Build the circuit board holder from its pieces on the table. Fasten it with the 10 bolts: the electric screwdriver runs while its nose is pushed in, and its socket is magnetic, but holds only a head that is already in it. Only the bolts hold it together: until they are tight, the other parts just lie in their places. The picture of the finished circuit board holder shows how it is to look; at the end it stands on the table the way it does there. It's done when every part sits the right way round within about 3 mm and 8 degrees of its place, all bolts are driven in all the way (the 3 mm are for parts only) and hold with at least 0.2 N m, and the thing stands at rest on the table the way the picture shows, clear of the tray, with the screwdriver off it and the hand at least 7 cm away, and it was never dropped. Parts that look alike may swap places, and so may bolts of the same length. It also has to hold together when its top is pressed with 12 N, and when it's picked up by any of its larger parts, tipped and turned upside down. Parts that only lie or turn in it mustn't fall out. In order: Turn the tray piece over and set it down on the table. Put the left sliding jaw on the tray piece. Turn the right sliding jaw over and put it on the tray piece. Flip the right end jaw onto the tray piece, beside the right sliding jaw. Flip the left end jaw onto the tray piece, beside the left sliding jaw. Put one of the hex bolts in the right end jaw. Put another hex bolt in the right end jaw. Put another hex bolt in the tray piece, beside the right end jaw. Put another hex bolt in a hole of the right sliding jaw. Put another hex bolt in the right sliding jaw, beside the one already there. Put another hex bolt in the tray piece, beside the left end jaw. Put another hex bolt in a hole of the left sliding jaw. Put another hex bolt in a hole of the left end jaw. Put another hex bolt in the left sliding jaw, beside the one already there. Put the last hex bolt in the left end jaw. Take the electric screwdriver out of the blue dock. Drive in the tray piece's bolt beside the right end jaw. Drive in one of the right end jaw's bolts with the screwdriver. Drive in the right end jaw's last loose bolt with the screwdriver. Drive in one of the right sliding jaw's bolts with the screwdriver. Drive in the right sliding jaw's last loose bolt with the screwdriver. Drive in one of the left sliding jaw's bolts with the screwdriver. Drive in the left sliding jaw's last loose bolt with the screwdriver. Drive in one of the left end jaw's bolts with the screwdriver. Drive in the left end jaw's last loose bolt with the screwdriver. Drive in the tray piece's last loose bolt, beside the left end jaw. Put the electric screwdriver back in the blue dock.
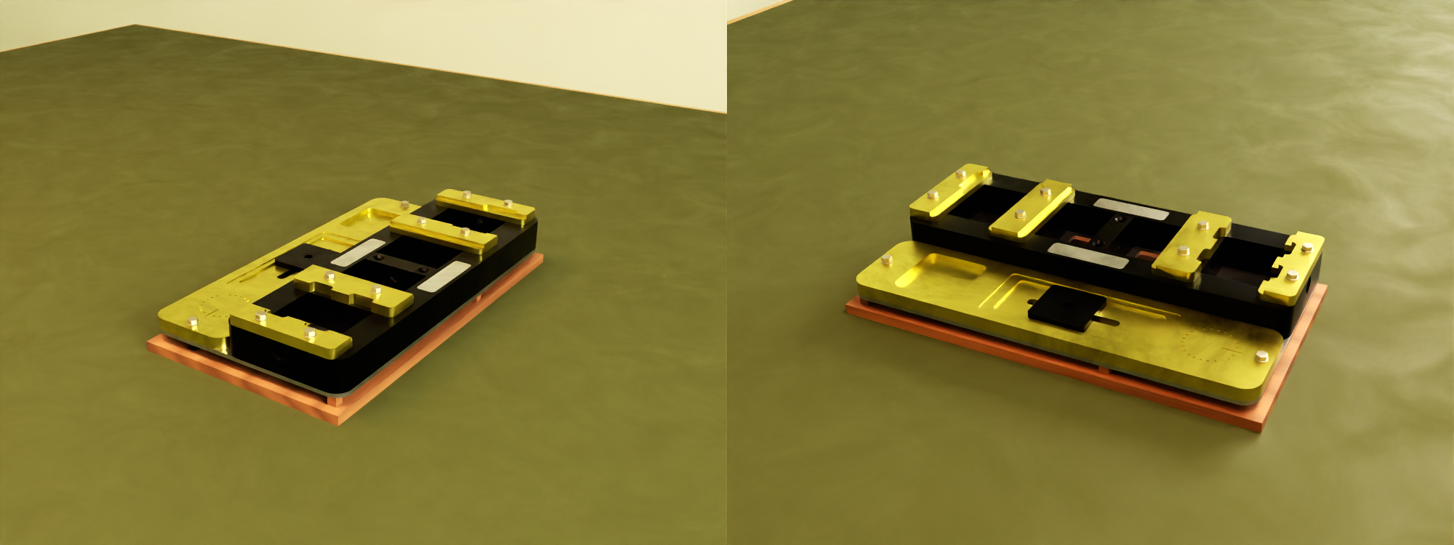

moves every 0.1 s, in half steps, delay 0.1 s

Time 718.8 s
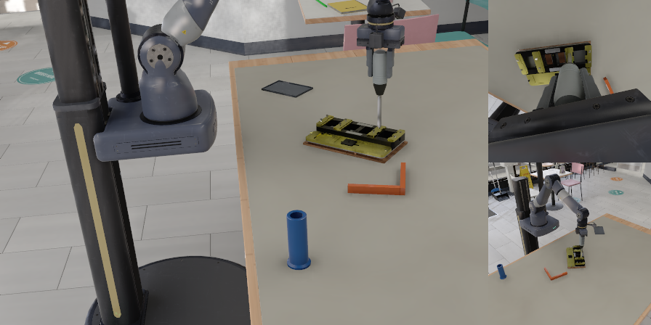C526 R575643653500600500589500455038e500547650

hold
hold
hold
hold
R498508499
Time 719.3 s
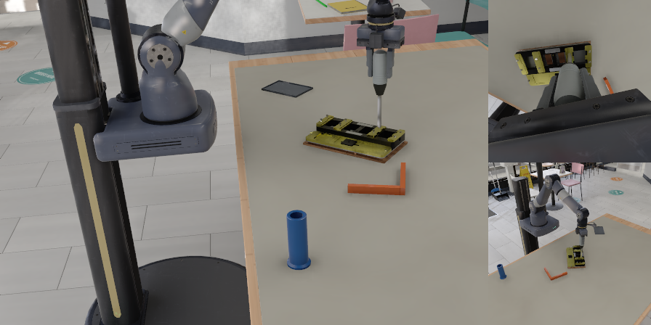C526 R575643653500600500589500455038e500547650

hold
hold
hold
hold
hold
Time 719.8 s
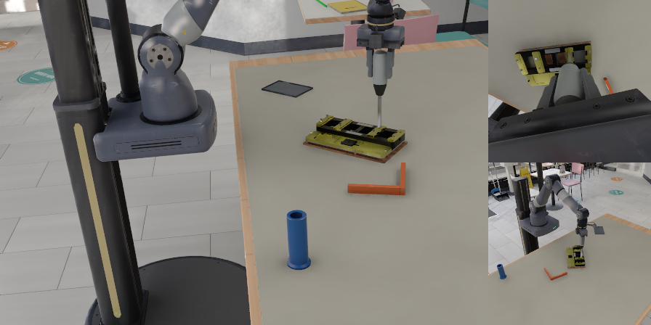C526 R575643653500600500589500455038e500547650

hold
hold
R498508499
hold
hold
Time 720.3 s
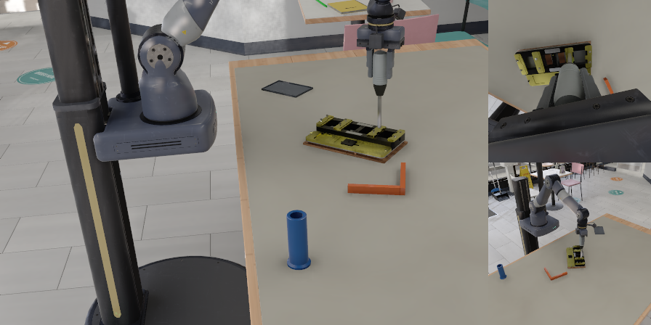C526 R575644653500600500589500455038e500547650

hold
hold
hold
R498508499
hold
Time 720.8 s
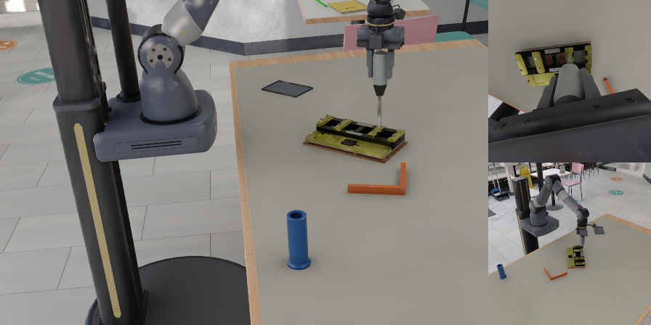C526 R575644653500600500589500455038e500547650

hold
hold
hold
hold
hold
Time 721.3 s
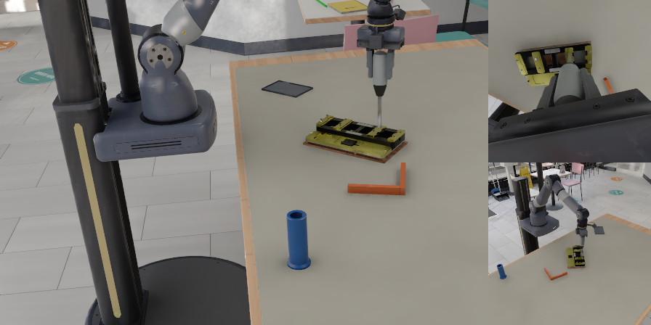C526 R575644653500600500589500455038e500547650

hold
R498508499
hold
hold
hold
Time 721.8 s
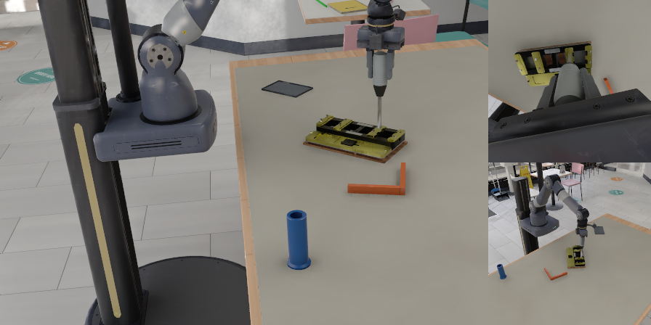C526 R575644653500600500589500455038e500547650

hold
hold
hold
hold
hold
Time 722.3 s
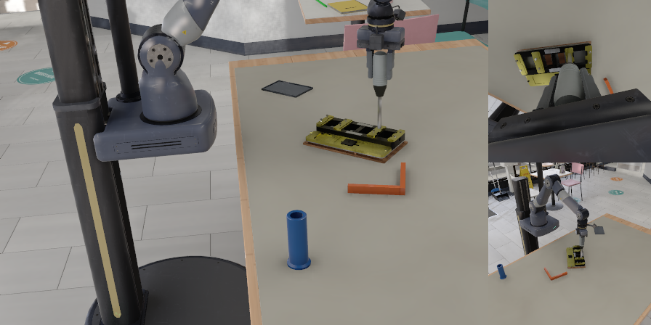C526 R575644653500600500590500456038e500547650

hold
hold
hold
hold
hold
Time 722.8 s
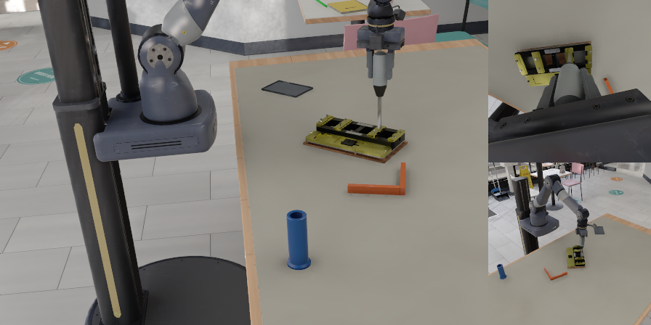C526 R575644653500600500589500455038e500547650

hold
hold
hold
hold
hold
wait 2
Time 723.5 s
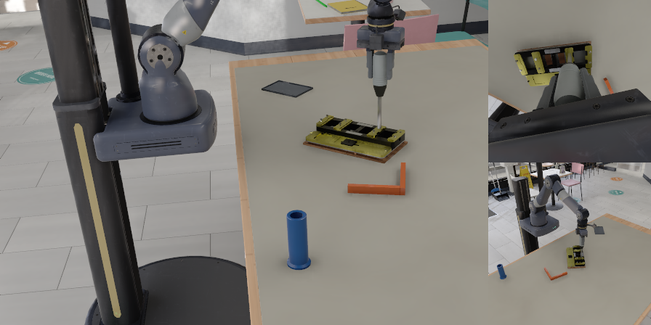C526 R575644653500600500589500455038e500547650

hold
hold
hold
hold
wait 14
R496500498
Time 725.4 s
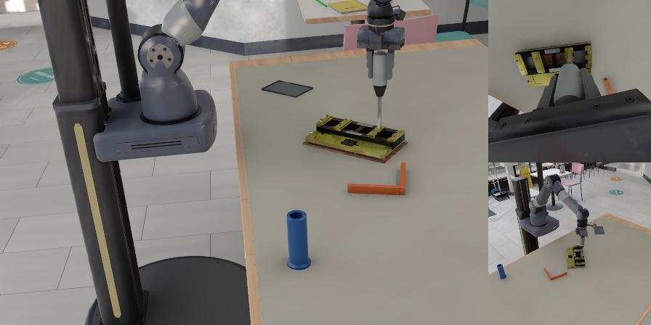C526 R575644653500600500589500455038e500547650

R496490498
R494480495
R487470486
R480464478
R480478478
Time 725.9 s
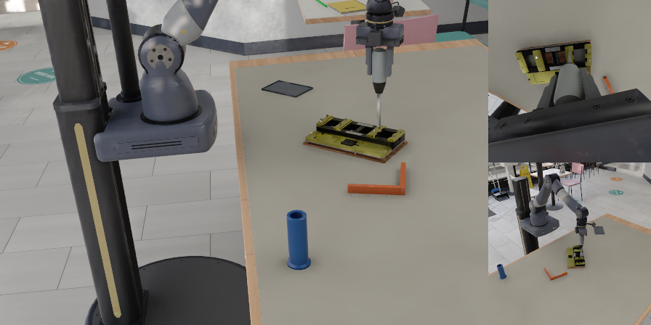C526 R574640651500600500589500455038e496544649

R486492484
R493502492
hold
R498500499
hold
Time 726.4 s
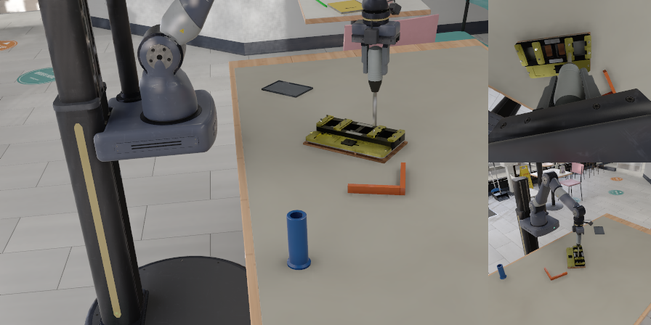C526 R571639649500600500589500455038e495543648

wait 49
R496498498
R496498495
R493498492
R492498489
R493498492
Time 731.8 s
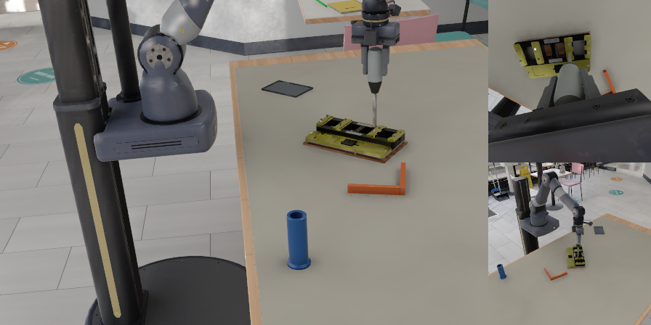C526 R571640647500600500589500455038e495543647

R496498495
R496500498
R498502499
R498500499
R498498499
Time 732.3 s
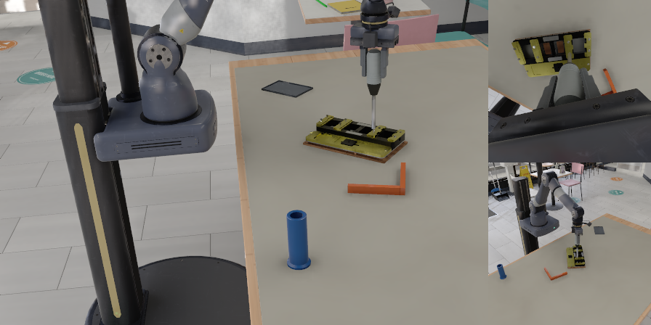C526 R570641647500600500589500455038e495543647

R498498499
hold
R498498499
R498498499
R498502499
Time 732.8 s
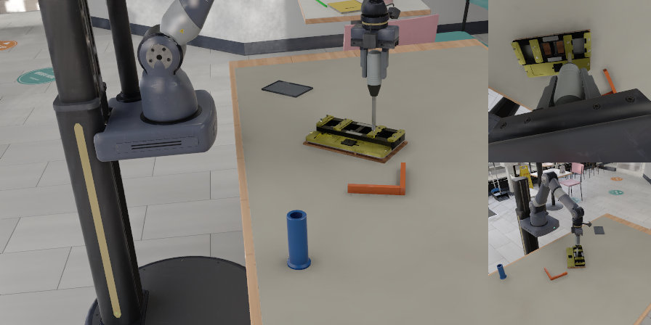C526 R571641647500600500589500455038e496543647

R498502499
R498506499
R498510499
R498510499
R498512499
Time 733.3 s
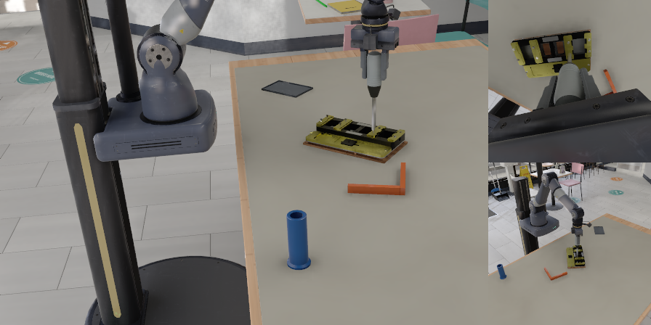C526 R571642647500600500589500455038e496543647

hold
hold
R497506501
hold
R498506499
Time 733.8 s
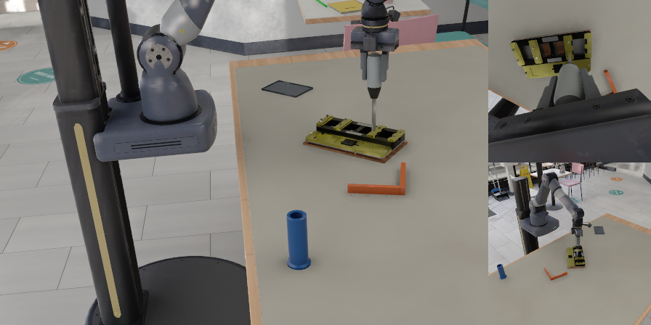C526 R570643647500600500589500455038e496544647

hold
hold
R498508499
hold
hold
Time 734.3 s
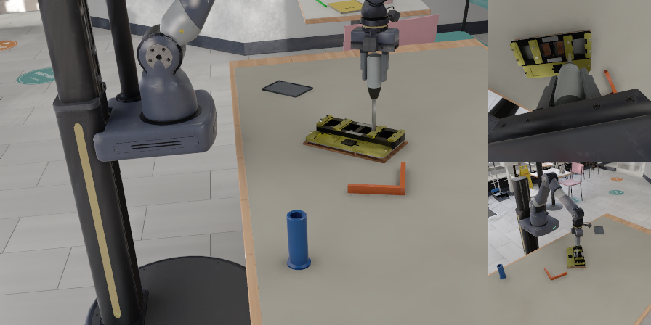C526 R571643647500600500589500455038e496544647

hold
hold
hold
hold
hold
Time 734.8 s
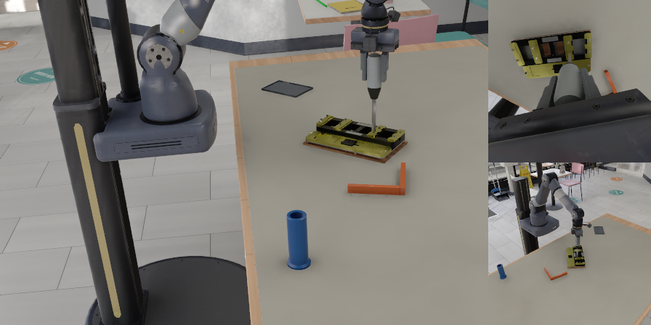C526 R571643647500600500589500455038e496544647

hold
R498508499
hold
hold
hold
